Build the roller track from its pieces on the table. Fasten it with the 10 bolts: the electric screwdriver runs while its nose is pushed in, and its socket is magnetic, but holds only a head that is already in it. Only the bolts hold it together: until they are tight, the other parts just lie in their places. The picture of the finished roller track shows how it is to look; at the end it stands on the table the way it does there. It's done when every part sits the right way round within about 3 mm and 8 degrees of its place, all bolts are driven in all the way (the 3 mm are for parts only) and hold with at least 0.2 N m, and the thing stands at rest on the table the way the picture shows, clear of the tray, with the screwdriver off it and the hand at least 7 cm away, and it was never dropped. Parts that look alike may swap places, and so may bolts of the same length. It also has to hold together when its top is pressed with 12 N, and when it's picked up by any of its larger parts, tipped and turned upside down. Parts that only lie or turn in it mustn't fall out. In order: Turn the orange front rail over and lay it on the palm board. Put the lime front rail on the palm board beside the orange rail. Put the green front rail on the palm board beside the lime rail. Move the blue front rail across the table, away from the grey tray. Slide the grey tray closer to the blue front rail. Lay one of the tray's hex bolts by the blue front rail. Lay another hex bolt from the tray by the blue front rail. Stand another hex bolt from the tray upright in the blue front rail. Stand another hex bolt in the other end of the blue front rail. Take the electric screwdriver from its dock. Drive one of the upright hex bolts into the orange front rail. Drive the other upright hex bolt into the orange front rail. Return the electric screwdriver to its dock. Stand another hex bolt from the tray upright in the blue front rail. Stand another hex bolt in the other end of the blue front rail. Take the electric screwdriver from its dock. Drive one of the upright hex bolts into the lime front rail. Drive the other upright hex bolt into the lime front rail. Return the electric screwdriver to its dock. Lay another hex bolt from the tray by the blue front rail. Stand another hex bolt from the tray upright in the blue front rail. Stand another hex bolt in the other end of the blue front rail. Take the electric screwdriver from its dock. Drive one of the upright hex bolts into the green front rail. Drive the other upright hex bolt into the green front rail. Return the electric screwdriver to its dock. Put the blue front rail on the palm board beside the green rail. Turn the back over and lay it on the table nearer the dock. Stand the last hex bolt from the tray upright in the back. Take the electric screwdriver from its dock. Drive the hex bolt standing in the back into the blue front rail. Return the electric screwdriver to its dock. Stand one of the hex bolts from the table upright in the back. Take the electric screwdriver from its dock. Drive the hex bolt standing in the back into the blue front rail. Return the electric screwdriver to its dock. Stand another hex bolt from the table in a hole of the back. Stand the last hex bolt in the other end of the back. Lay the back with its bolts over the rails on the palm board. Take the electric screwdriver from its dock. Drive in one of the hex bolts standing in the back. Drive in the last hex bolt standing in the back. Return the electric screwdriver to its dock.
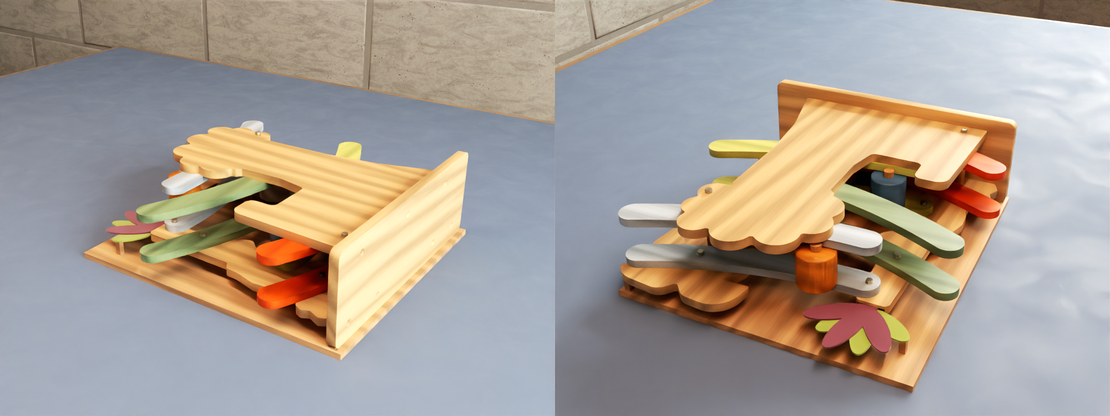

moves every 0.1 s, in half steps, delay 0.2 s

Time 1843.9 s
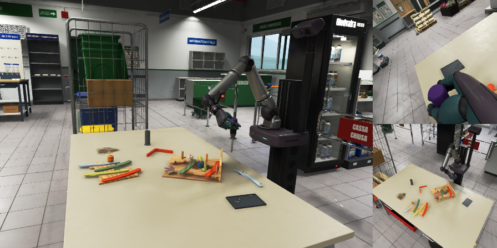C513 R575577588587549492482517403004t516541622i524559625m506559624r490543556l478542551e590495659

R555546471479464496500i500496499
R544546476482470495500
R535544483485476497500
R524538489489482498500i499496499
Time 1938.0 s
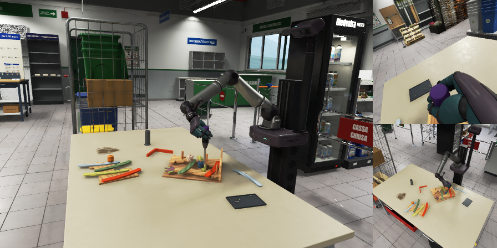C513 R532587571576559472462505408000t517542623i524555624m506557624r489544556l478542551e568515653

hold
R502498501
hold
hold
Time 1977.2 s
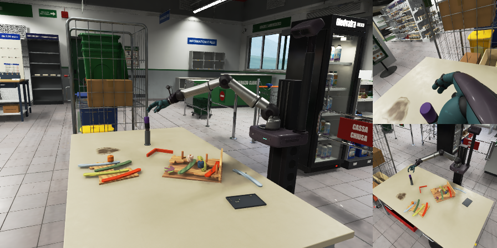C513 R440579712442560445433503574070t515504624i524589625m506589626r490540566l479539560e567522688

hold
hold
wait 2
B500503500
B500510500
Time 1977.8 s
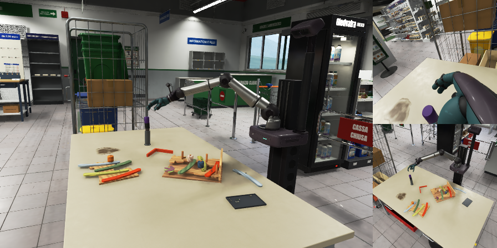C513 R440576712442560445433503574070t515504624i524589625m506589626r490540566l479539560e568521687

B500519499
B500530499
B500539499
B501548499
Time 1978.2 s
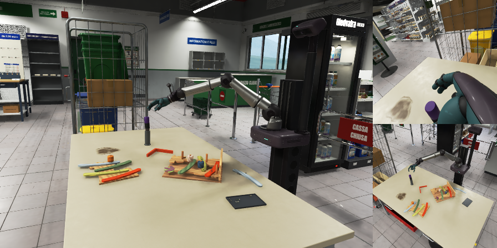C513 R443576706442560445433503574070t515504624i524589625m506589626r490540566l479539560e571521681

B501554498
B501560498
B500565498
B500569498
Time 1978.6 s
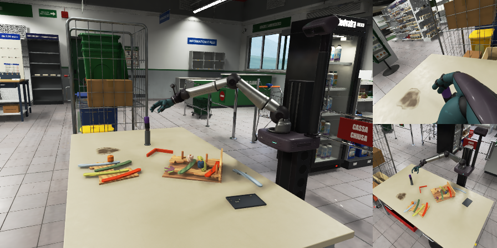C513 R451576686442560445433503574070t515504624i524589625m506589626r490540566l479539560e579521660

B501571498
B501571498
B501569498
B500567498
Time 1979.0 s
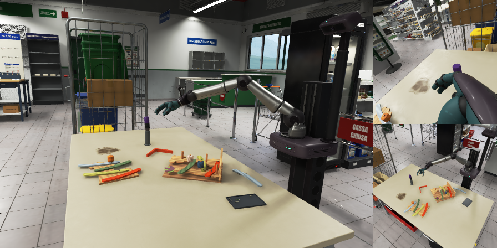C513 R463576660442560446434503575070t515504624i524589625m506589626r490540566l479539560e590521633

B500563498
B500558498
B501552498
B501545499
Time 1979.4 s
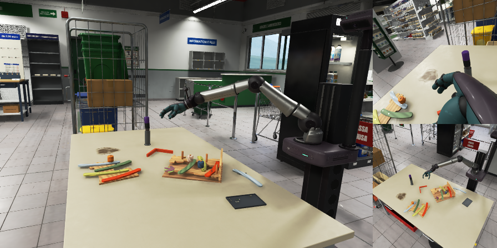C513 R473576636441560446434503575070t515504624i524589625m506589626r490540566l479539560e600521609

B500536499
B500526499
B500516499
B500507500
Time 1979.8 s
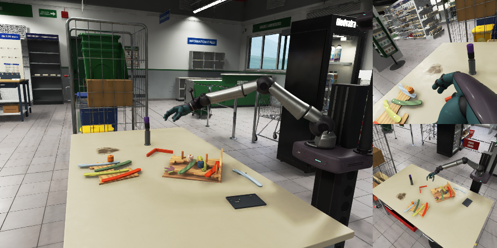C513 R478576622441560446435503576070t515504624i524589625m506589626r490540566l479539560e605521597

hold
hold
hold
hold
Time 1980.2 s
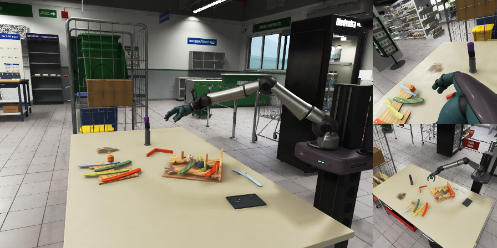C513 R479576621441560446435503576070t515504624i524589625m506589626r490540566l479539560e607521593

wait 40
Rt500499500i500501500m500499499
Rt500496501i498506501m499484495
Rt500490500i495511500m499468481
Rt500486499i494510499m500459459
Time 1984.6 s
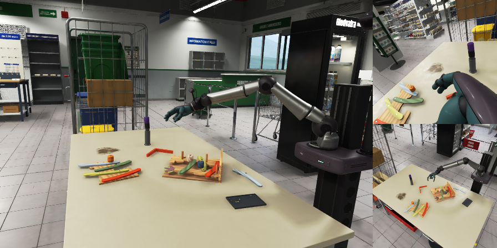C513 R479576620441560446435503576070t515504624i524590625m506588625r490540566l479539560e607521593

Rt500488498i493510498m501471457
hold
hold
Rm500500496
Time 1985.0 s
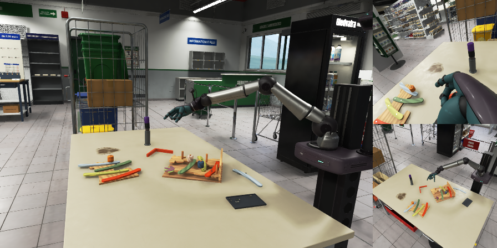C513 R479576620441560446435503576070t515489623i516604624m506544581r490540566l479539560e607521593

hold
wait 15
Rt500504501i500495501
R502496497500498500500t500516501i500483500
R503492495500494500500t500517499i500483498
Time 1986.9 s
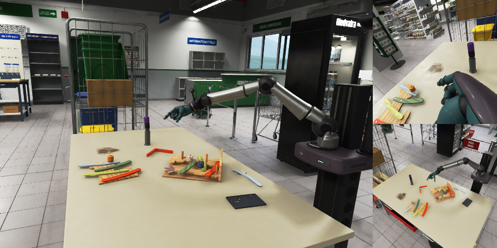C513 R479576620441560446435503576071t515488623i515605624m506544575r490540566l479539560e607521593

R503488488503484499500t500514495i500486491
R505486482503476499500t500511489i501487484
R504488472504466498500t501511485i501489486
R504492464506460499500t501511488i500497493
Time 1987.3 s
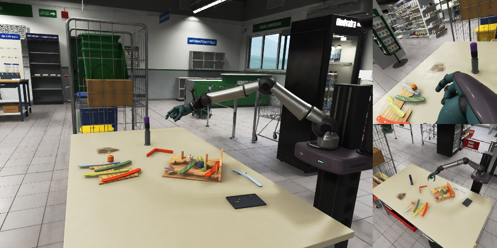C513 R480575619445561443429503570040t515508619i515582616m506544575r490540566l479539560e607522594

R504502457507456500500t501505493i501497498
R507508449508454503500t500503497
R510516444507454504500t500502499i500501500
R512520441508454505500t500505499i500498499m500500498r500500498l500501498
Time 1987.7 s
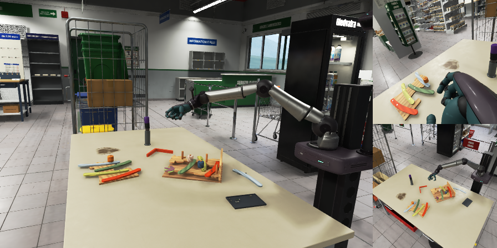C513 R481575612461564433414501551027t516518607i516575608m506544575r490540566l479539560e605527598

R516524443510456507500t500507498i500496498m500500497r500500497l500500497
R518528443511456509500t501506499i501494498m500500497r500500497l501500497
R522532438512456510500t500497501i500500501m501500500r500500499l501500500
R524534434511456512500t500495501m500500502r500500502l500500502
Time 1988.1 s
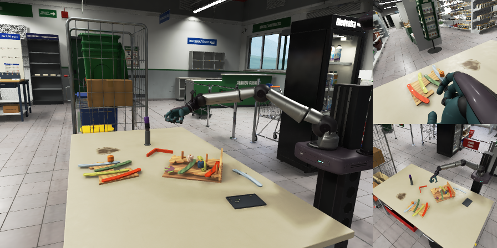C513 R483579601478567429404495526019t516524605i517572606m506544572r490540564l479539557e603533600

R525534430513456513500m500500503
R527534429513456513500
R529534430512458515500i500501500l500500501
R532534430512458515500
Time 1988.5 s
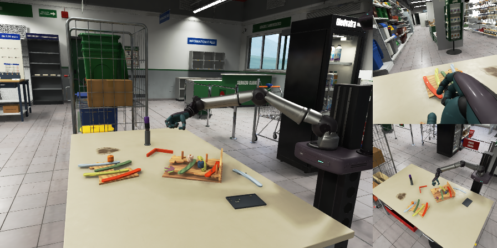C513 R487585591489570430401488503024t516520606i516574608m506544574r490540566l479539559e601537600

R534536429513458516500
R537536429515458517500
R542538429514458519500
R543542430514460519500
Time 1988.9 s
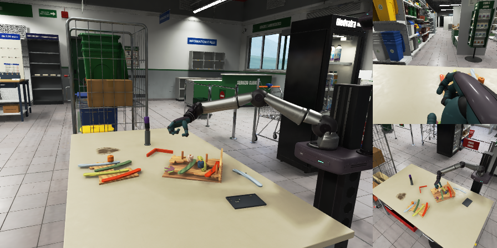C513 R493592578501576435406479474025t516520606i516575608m506544575r490540566l479539559e600539599

R546542430514460519500
R548540426514460519500e494494477
R549538425514460519500
R551536426514460519500t500502500i500497500
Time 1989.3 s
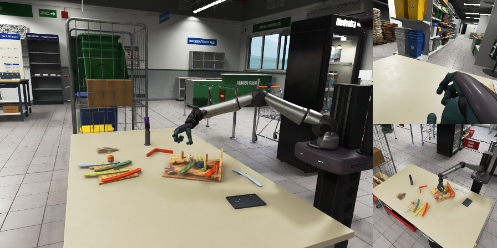C513 R500600566507582443418472450025t516520606i516575608m506544575r490540566l479539560e599538596

R554536428514460519500t500501500i500498499m500500499
R558536430514460519500t500504499i500496498m500500497r500501498l500500498
R559540431513460520500t500505499i501495498r500500497l501500497
R559540431513460520500m500500497r500500497
